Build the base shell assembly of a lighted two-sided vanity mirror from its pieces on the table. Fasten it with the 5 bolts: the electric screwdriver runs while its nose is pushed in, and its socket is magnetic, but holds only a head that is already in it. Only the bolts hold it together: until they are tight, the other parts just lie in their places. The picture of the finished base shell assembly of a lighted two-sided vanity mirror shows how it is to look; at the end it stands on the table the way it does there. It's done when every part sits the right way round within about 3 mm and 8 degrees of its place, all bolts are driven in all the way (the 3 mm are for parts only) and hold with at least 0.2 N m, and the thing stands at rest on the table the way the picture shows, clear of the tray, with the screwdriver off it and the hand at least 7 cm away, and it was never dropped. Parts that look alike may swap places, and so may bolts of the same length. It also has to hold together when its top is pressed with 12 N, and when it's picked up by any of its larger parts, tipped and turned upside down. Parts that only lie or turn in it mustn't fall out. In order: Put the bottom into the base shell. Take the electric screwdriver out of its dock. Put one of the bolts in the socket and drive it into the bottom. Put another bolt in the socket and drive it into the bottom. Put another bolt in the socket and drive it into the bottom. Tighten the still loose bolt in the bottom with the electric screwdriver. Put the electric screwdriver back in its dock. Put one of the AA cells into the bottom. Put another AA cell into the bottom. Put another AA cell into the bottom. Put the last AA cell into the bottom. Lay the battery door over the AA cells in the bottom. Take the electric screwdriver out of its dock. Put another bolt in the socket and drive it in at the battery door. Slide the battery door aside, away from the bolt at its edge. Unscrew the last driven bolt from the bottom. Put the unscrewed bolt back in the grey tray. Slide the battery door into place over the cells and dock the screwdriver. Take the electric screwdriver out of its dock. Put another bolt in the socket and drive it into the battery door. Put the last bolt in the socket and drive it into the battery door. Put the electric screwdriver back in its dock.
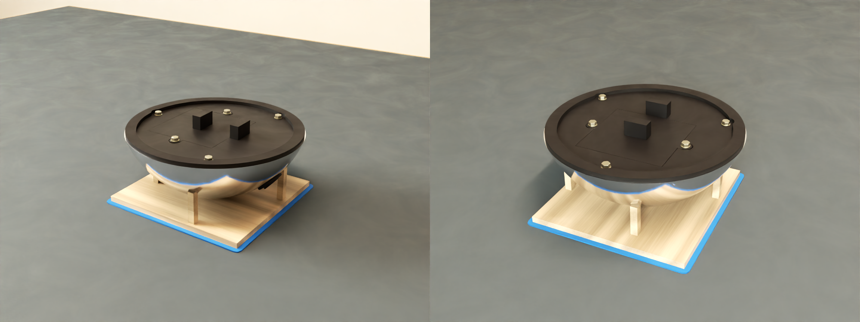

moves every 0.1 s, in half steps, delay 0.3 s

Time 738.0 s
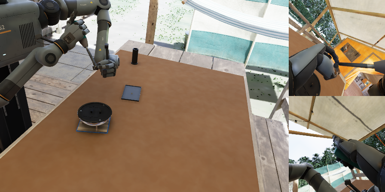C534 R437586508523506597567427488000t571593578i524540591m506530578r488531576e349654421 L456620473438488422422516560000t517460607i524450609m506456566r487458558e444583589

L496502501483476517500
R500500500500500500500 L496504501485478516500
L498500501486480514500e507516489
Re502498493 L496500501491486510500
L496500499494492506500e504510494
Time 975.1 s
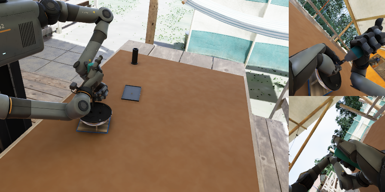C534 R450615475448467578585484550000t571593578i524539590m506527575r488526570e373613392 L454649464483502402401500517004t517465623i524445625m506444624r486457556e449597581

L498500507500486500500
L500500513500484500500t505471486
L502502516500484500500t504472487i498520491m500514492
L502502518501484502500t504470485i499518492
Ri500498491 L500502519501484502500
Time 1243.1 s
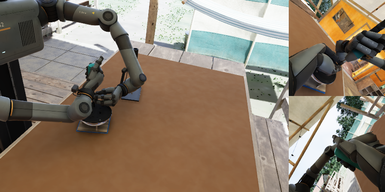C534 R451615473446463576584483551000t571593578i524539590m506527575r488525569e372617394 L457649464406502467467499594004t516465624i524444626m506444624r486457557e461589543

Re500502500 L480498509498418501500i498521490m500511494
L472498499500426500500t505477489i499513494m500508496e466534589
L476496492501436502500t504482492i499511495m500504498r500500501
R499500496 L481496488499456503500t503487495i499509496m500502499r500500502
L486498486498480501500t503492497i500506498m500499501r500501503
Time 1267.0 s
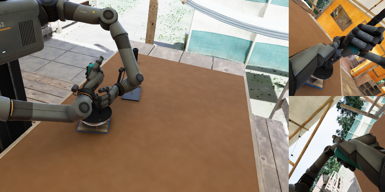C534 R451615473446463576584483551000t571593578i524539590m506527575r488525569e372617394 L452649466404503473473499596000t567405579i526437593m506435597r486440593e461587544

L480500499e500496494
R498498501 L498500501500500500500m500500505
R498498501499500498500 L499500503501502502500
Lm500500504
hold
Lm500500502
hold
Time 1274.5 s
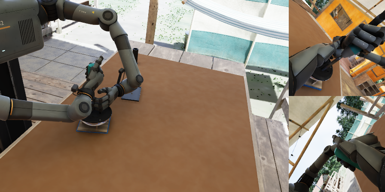C534 R451615473446463576584483551000t571593578i524539590m506527575r488525569e372616395 L451649465403501475475498597000t567405579i527419605m506415611r484421606e461588542

L492498501
L489500500
L489500500
L490498501
L492498501
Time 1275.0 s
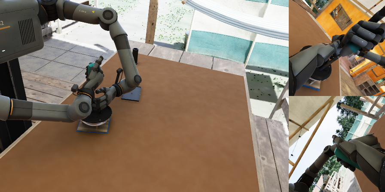C534 R451615473446463576584483551000t571593578i524539590m506527575r488525569e372616395 L448649465403501475475499597000t567405579i527419605m506415611r484421606e461587543

L490500501
L489500504
L489500504
L491500503
R500498500 L500500500
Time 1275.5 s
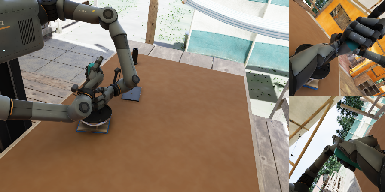C534 R451615473446463576584483551000t571593578i524539590m506527575r488525569e372616395 L446649465403501475475498597000t567405579i527419605m506415611r484421606e461587544

Lt501501501
hold
hold
hold
hold
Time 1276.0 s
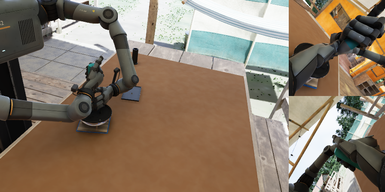C534 R451615473446463576584483551000t571593578i524539590m506527575r488525569e372616395 L445649465403501475475498597000t567405580i527419605m506415611r484421606e461586544

hold
hold
hold
Lt500501500
hold
hold
Lt502501500
Lt501500500
hold
Lt502501500
hold
Lt503501500
hold
Lt502501500
hold
hold
hold
hold
Lt501501501
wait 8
Lt500501500
hold
hold
Lt501501500
Lt500500501
Lt500500501
hold
Lt502501500
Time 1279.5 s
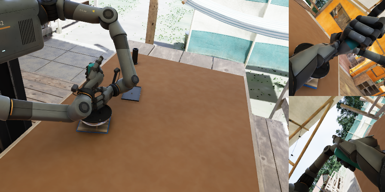C534 R451615473446463576584483551000t571593578i524539590m506527575r488525569e372616395 L445649465403501475475498597000t566405579i527419605m506415611r484421606e461586544

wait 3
Lt502501500
L498498501501500502500
L499496503501500510500t503501500
L501494502503500516500
L503494501505500520500t501500500
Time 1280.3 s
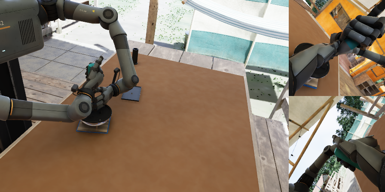C534 R451615473446463576584483551000t571593578i524539590m506527575r488525569e372616395 L445649465403501475475498597000t566405579i527419605m506415611r484421606e461586544

L501496502505500520500t499499500
L499498503t498499500
hold
hold
hold
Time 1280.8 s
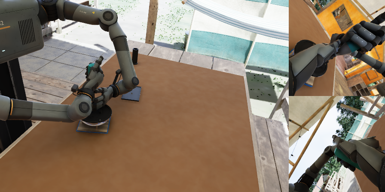C534 R451615473446463576584483551000t571593578i524539590m506527575r488525569e372616395 L446648466404488475476492597000t569405579i527419605m506415611r484421606e460589544

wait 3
L498498501501500502500r500499500
hold
L497500503
L495500504503498501500
L495498504
L495498504r500501500
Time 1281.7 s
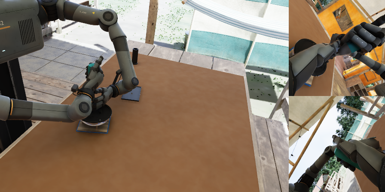C534 R451615473446463576584483551000t571593578i524539590m506527575r488525569e372616395 L446647466404487475476491597000t567405579i527419605m506415611r484421606e460589544

hold
hold
hold
hold
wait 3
Li499510495m500512495
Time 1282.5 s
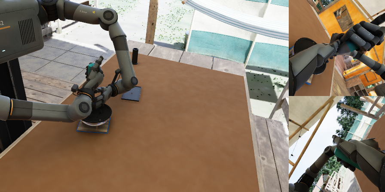C534 R451615473446463576584483551000t571593578i524539590m506527575r488525569e372616395 L445647466404486474475490596000t567405579i527419605m506415611r484421606e461588545

Li499513493m500515493
Li499512493m500514492
Li499511492m500512491
Li499509491m500510490
Li500508490m500509490
Li500500499m500508489
Li500498503m500507489
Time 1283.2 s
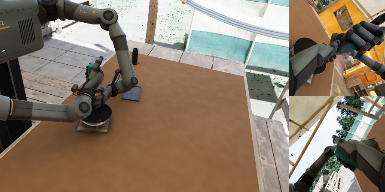C534 R451615473446463576584483551000t571593578i524539590m506527575r488525569e372616395 L445647466404486474475490596000t567405579i526436594m506434599r484421606e461588545

Lm500507489
Lm500507488
Lm500506488
Li500501499m500500501r500506495
Lt499500500m500500501
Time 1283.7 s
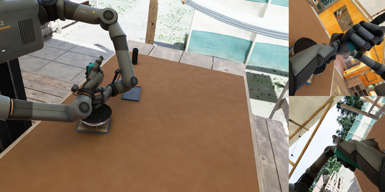C534 R451615473446463576584483551000t571593578i524539590m506527575r488525569e372616395 L445647466405487474475490596000t567405579i526438593m506445584r484421606e461588545

Lt498499500i500501498m500500501r500506496
Lt497499500i500501498m500499500r500504498
Lt496498499m500500499r500504498
Li500501499
Lt497498499
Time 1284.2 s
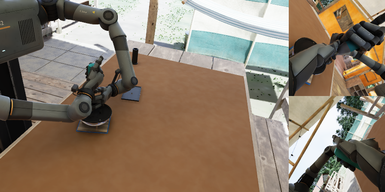C534 R451615473446463576584483551000t571593578i524539590m506527575r488525569e372616395 L445647466404486474475490596000t566404579i526439592m506450577r485427601e461588545

Lt497499499
Lm500500499
hold
Lt499500500
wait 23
Li500500501m500500501
L500496500t503501501i500495505m500495513r500497502
L500494500501500502500t506502501i501487510m500482528r500495503
L499494503503502503500t507503501i501482511m500468531r499492506
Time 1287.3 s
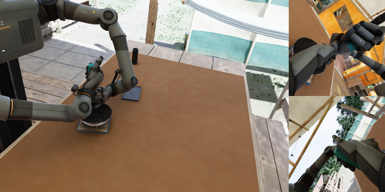C534 R451615473446463576584483551000t571593578i524539590m506527575r488525569e372616395 L445647466404487474475490596000t559402578i526440591m506449576r485430599e461588545

L497496503504502505500i501486506
L497496503504500505500i501491503m500483508r500496503
L499498504506500504500m500493502
L499498504506500504500
L497498503503502503500
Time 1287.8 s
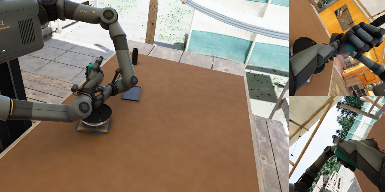C534 R451615473446463576584483551000t571593578i524539590m506527575r488525569e372616395 L445646467405484474476487596000t566404579i527422603m506420610r484422605e461587545

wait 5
Lt501501501
hold
hold
hold
hold
Li499507498m500507497
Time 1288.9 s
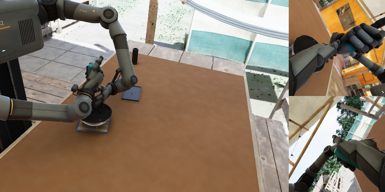C534 R451615473446463576584483551000t571593578i524539590m506527575r488525569e372616395 L445645467405483474477484596000t567405580i527419604m506415611r484421605e461586546

Li499513493m500514493
Li499513493m500514492
Li499511492m500513491
Li499510491m500511490
Li499508491m500510490
Li500507490m500508489
Li500500501m500507489
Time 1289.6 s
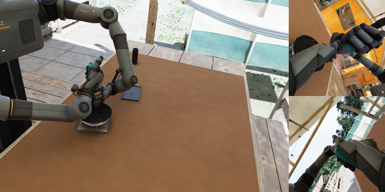C534 R451615473446463576584483551000t571593578i524539590m506527575r488525569e372616395 L445645467405483474477484596000t567405580i526435595m506433600r484421605e461586546

Li500498503m500507489
Lm500507488
Lm500506488
Li500501499m500500499r500506496
Lm500500501
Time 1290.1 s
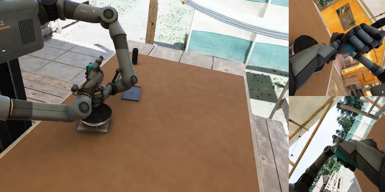C534 R451615473446463576584483551000t571593578i524539590m506527575r488525569e372616395 L445645467405483474477484596000t567405580i526440590m506447581r484421605e461586546

Lm500500501r500506496
Li500501498m500500499r500504498
Lr500504498
Lr500503498
Lm500500499
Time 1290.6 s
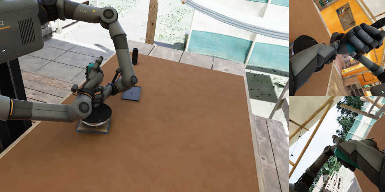C534 R451615473446463576584483551000t571593578i524539590m506527575r488525569e372616395 L445645467405483475477484596000t567405580i526441590m506448578r485428601e461587546

hold
hold
hold
Lr500501500
Lm500500499
hold
hold
Lr500501499
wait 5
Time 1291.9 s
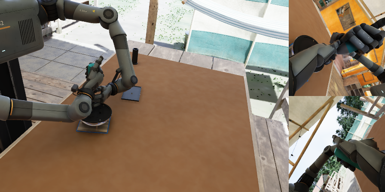C534 R451615473446463576584483551000t571593578i524539590m506527575r488525569e372616395 L445645467405483475477484596000t567405580i526442588m506448576r485433598e461587546

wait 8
L499498503i500501498r500503498
L499494503
Li500501498r500503497
L500496500500498500500t501500500i500501498r500503497
Lm500500498r500501499
Lr500501499
Li500501499r500501499
L501498502
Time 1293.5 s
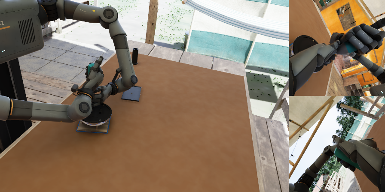C534 R451615473446463576584483551000t571593578i524539590m506527575r488525569e372616395 L445645467405482474477483596000t567405580i525443586m506447576r485437594e461586546

Li500501499m500500499r500501499
Li500501499r500501499
Lr500501499
Li500501499m500500499r500501499
Lt499500500r500501499
Li500501499m500500499r500501499
Lt498499500m500500499r500501499
Lt497499499i500501499r500501499
Lm500500499r500501499
Lt497499499i500501499r500501499
Lt495498499m500500499r500501499
Lt495498499i500501498r500501499
Lm500500499r500501499
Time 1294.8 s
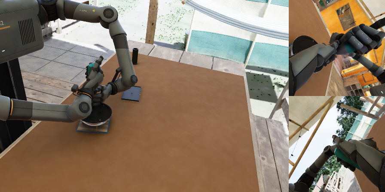C534 R451615473446463576584483551000t571593578i524539590m506527575r488525569e372616395 L445644467405482474477484596000t563403579i525447584m506446573r486441590e461586546

Lr500501499
Lt499499500m500500499r500501499
Li500501498r500501499
Lm500500499r500501499
Lr500501499
Lm500500499r500501499
Lr500501499
Li500501498m500500499r500501499
Lr500501499
